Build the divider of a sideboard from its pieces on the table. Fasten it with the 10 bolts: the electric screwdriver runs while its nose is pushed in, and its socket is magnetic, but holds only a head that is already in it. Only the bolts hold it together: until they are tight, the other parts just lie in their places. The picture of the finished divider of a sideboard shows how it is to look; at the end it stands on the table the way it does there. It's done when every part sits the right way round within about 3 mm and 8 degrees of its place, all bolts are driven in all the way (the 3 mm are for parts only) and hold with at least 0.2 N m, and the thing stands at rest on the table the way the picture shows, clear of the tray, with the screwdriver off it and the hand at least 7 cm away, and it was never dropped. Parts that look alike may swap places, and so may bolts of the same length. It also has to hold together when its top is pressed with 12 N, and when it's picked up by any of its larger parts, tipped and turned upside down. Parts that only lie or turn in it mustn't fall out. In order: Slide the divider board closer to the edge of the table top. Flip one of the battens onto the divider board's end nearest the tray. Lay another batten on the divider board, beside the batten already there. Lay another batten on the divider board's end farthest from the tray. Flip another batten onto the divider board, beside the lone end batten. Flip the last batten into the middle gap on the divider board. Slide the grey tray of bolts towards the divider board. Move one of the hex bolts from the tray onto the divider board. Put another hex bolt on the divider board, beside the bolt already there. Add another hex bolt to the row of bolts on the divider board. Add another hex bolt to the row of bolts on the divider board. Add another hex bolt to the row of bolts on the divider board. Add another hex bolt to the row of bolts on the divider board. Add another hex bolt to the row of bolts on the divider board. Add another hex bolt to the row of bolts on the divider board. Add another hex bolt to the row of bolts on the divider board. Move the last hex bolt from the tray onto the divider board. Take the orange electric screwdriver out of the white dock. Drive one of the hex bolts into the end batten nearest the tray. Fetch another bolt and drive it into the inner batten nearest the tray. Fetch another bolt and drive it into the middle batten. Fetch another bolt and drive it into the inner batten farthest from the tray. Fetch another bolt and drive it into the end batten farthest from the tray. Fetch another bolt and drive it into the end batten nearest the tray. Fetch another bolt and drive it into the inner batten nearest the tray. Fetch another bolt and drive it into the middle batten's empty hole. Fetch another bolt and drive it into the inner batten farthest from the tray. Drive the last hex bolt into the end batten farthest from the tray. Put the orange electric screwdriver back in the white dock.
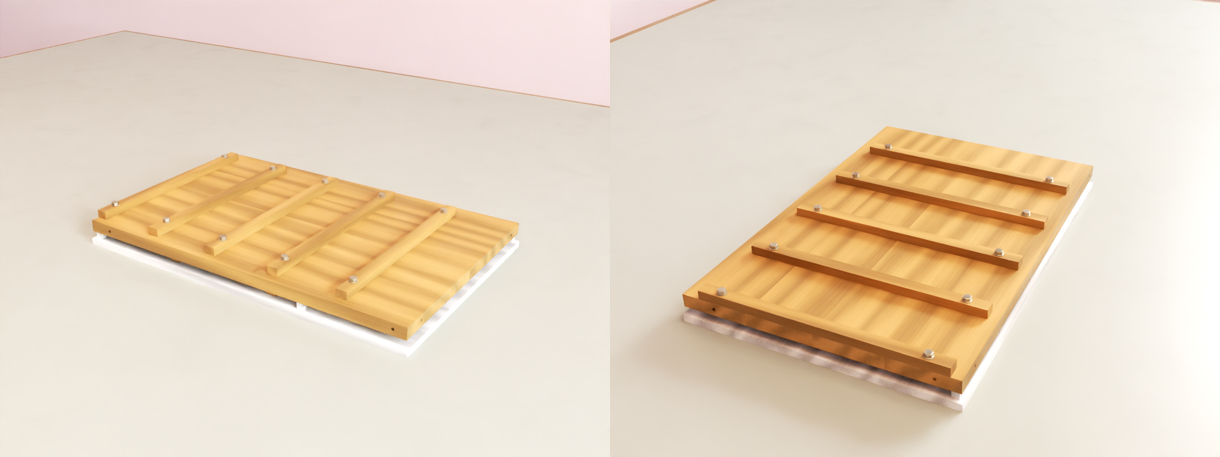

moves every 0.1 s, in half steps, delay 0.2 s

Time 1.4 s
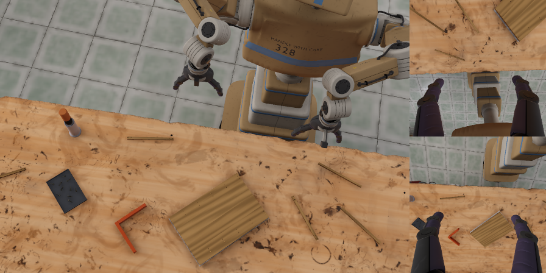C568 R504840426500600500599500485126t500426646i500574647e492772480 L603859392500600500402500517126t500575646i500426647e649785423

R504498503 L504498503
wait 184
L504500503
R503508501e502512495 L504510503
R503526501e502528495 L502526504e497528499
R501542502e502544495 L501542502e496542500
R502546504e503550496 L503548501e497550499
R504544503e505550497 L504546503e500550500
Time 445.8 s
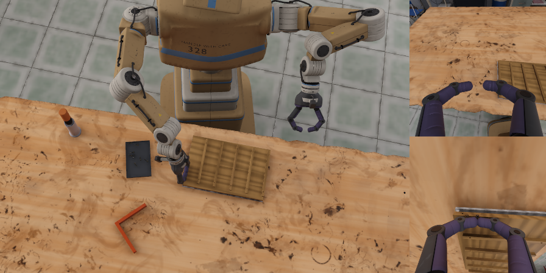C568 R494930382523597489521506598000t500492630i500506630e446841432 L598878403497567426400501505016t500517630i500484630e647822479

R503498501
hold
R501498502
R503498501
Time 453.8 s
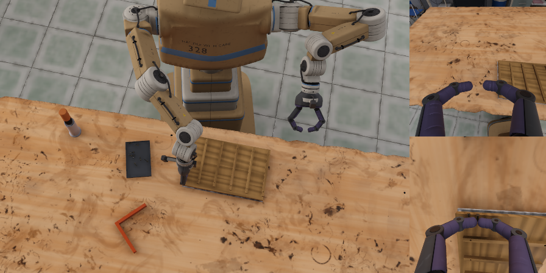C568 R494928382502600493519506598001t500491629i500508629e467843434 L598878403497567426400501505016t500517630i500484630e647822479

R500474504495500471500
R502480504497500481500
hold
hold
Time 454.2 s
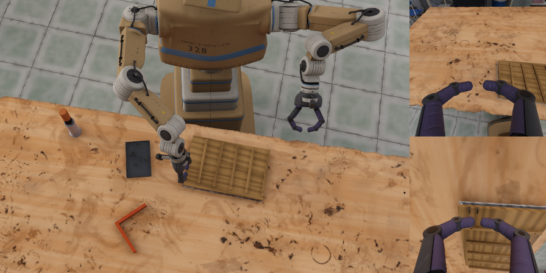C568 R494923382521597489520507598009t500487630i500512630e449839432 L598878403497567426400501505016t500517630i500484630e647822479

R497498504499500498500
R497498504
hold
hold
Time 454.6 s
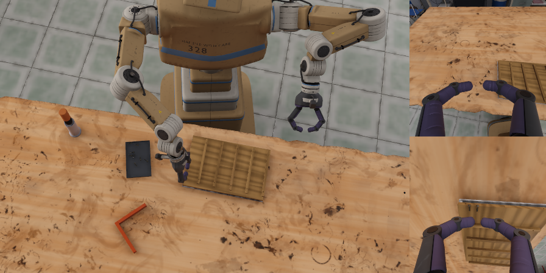C568 R495923382523597489520507598009t500487630i500513630e446839433 L598878403497567426400501505016t500517630i500484630e647822479

hold
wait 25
R498500501502500504500t500502499i500499499
R498506501503500510500t500503499i500498499
R500514500504500521500
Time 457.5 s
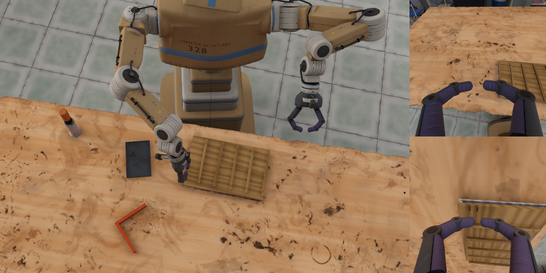C568 R495923382523597489520506598009t500487630i500513630e446839433 L598878403497567426400501505016t500517630i500484630e647822479

R500520500505502529500
R503520501505502529500i500499500
R503514501504500521500
R501508502501500511500i500499500
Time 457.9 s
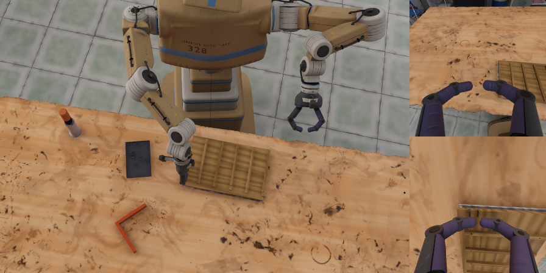C568 R494927381507600493520505598005t500490629i500511630e459841433 L598878403497567426400501505016t500517630i500484630e647822479

R497508504
Rt500501500
R496500504498500501500i500499500
hold
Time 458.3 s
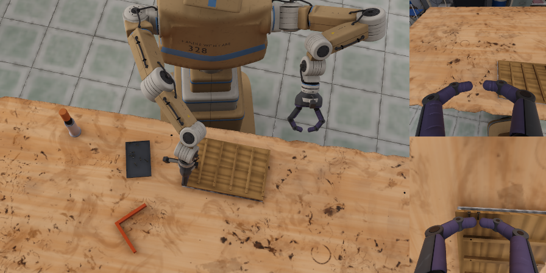C568 R495929381500600495519505598004t500490629i500510629e471845435 L598878403497567426400501505016t500517630i500484630e647821479

R495498507
R494498505i500499500
R491498505t500501500
hold
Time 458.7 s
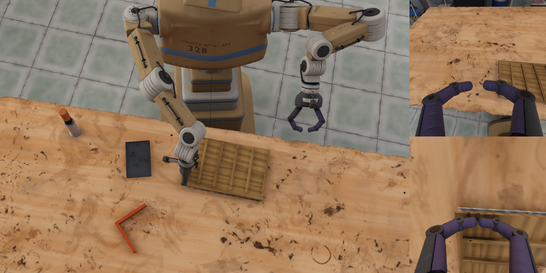C568 R494929381499600494519506598002t500491629i500509629e470845434 L598878403497567426400501505016t500517630i500484630e647822479

R492498506
Ri500499500
R496496504
R497494504499500498500
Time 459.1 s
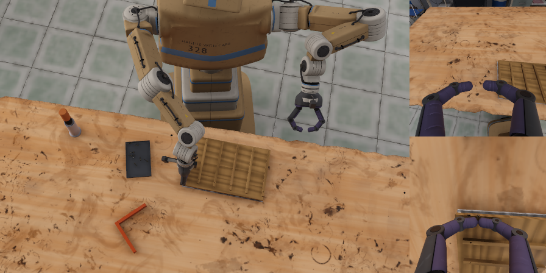C568 R493930381499600494519506598000t500492629i500509629e469845434 L598878403497567426400501505016t500517630i500484630e647822479

R499488503499500494500t500499500i500501500
R499482503498500487500t500496501i500504501
R499476503496500475500t500495501
R499472503494500470500
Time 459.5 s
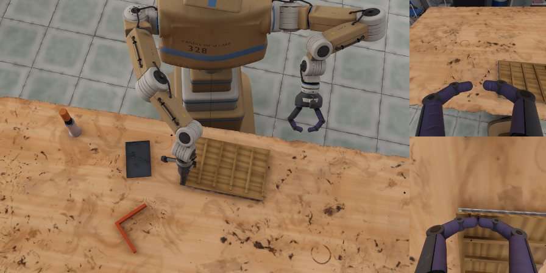C568 R494928381503600493519506598001t500491629i500508629e467844434 L598878403497567426400501505016t500517630i500484630e647822479

R497476504494498474500
R497484504497498481500
R499490503
hold
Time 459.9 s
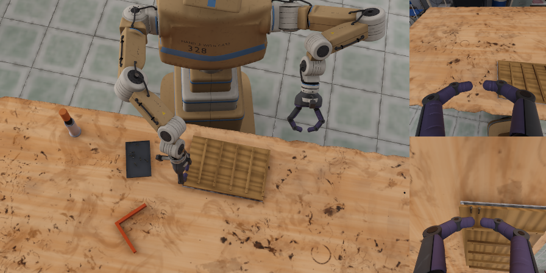C568 R494923381521597489520507598008t500487630i500512630e450840432 L598878403497567426400501505016t500517630i500484630e647822479

hold
hold
hold
hold
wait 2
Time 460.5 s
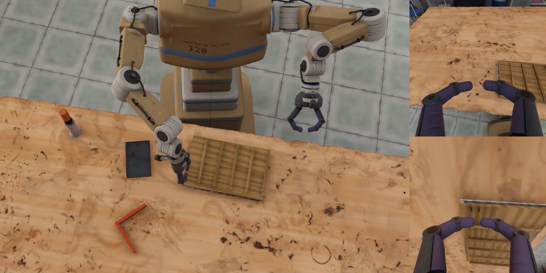C568 R494923381523597490520506598009t500487630i500512630e447840432 L598878403497567426400501505016t500517630i500484630e647822479

hold
hold
R497498504
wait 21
R491498505500504500500
R479500508501510502500
R461502511504520503500
R443504515507530505500i500501501
R425506520508540507500
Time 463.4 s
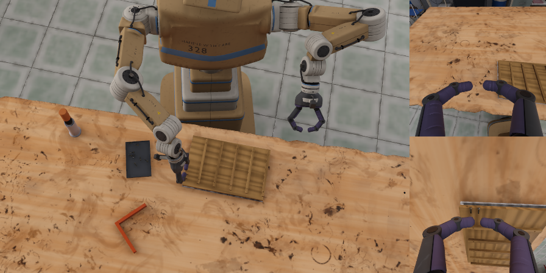C568 R492923381522597489523506597009t500487630i500512630e445840432 L598878403497567426400501505016t500517630i500484630e647822479

R415506523509546509500i500501500
R410504525512548510500
R410504525512548510500
R407504525512548510500
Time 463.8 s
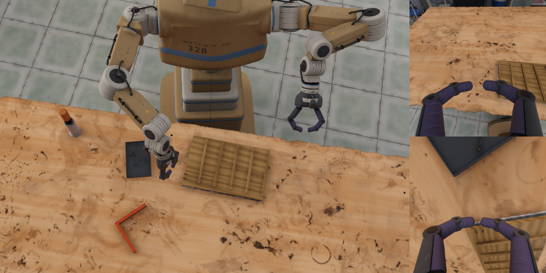C568 R477925385514598489549502587009t500486630i500513631e435840434 L598878403497567426400501505016t500517630i500484630e647822479

R407504525512548510500e465496511
R416502520511542508500
R428502516508538507500e484488508
R446502514507528505500
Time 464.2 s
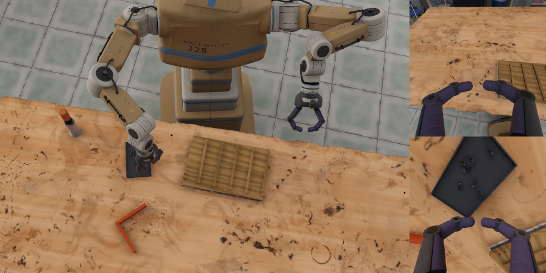C568 R455926391504600495580500561010t500486630i500513631e423840437 L598878403497567426400501505016t500517630i500484630e647821479

R467494510504518504500
R483496506
hold
hold
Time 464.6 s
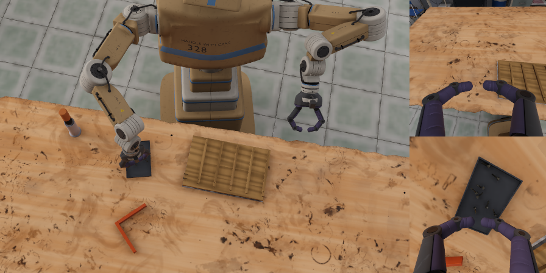C568 R445927393500600499589500546010t500486630i500513631e421839438 L598878403497567426400501505016t500517630i500484630e647821479

hold
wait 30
R499500503
R499506503500502500500
R498516501
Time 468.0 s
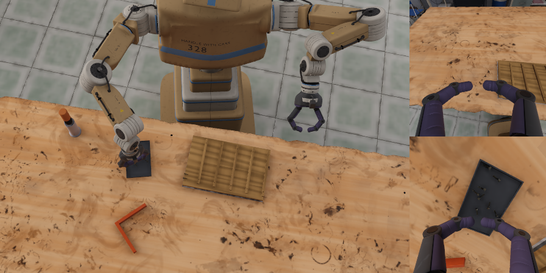C568 R445927393500600499589501545010t500486630i500513631e421839438 L598878403497567426400501505016t500517630i500484630e647821479

R500526500
R500530500
R498524501
R498516501
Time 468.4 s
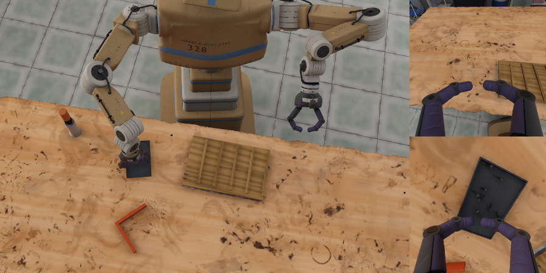C568 R445930393500600500590500544010t500486630i500513631e421841438 L598878403497567426400501505016t500517630i500484630e647821479

R499512503
R501506502
hold
R499500503
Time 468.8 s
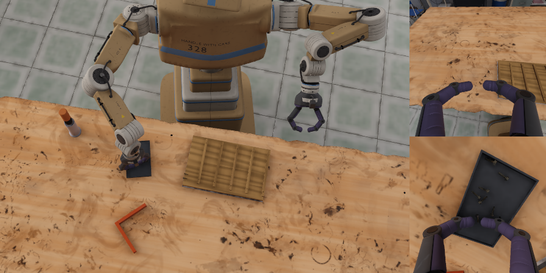C568 R445935393499600500590501544010t500486630i500513631e422844437 L598878403497567426400501505016t500517630i500484630e647821479

hold
R499498503500502500500
hold
hold
hold
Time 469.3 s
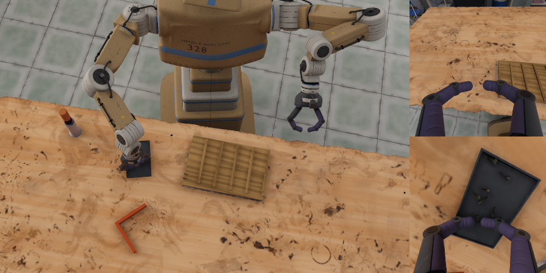C568 R445936392499600500590501544009t500487630i500513630e422844437 L598878403497567426400501505016t500517630i500484630e647821479

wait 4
Rt500499500
hold
hold
Rt500505500i500495500
hold
hold
Rt500504500i500495500
Ri500495500
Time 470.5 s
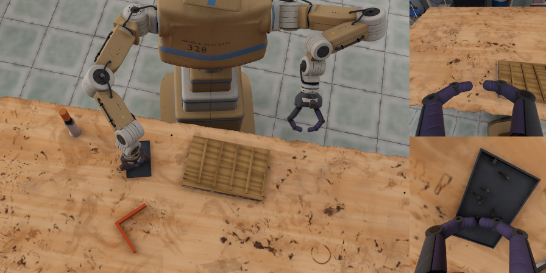C568 R445936392499600500590501544002t500490630i500509630e422844437 L598878403497567426400501505016t500517630i500484630e647821479

Rt500503500
Rt500500499i500498499
Ri500497497
Rt500501498
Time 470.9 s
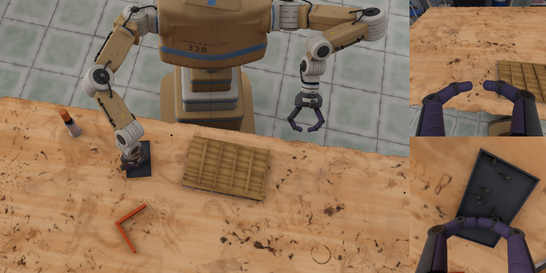C568 R445935392499600500590501544000t500493630i500506631e422844437 L598878403497567426400501505016t500517630i500484630e647821479

Rt500503499i500496498
hold
hold
hold
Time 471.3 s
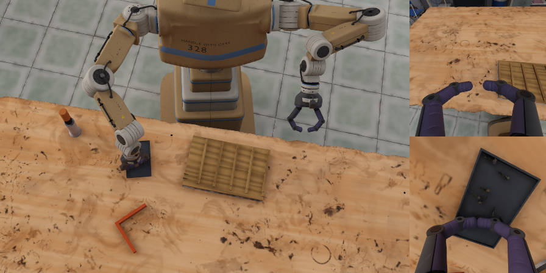C568 R445936392499600500590501544000t500492630i500506630e422844437 L598878403497567426400501505016t500517630i500484630e647821479

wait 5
R499498503
R499494503
R499486503
R499478503
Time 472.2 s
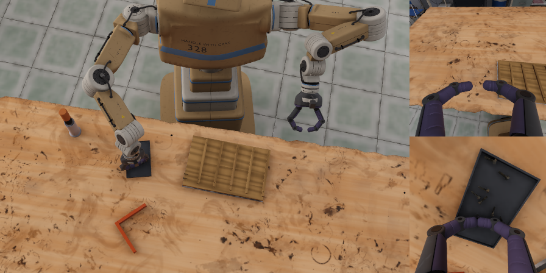C568 R445935392499600500590501544000t500492630i500506631e422844437 L598878403497567426400501505016t500517630i500484630e647821479

R505470502497496499500
R515464499497490499500
R536468495496480497500
R557476493495470494500
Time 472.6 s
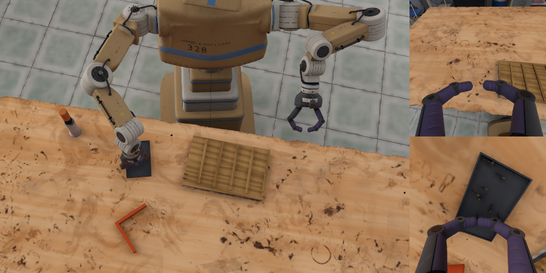C568 R445931392500600498589501546000t500492630i500506631e421842438 L598878403497567426400501505016t500517630i500484630e647821479

R574486492492460493500e531488491
R583492492489454492500
R590492492488450490500
R589492493490450489500
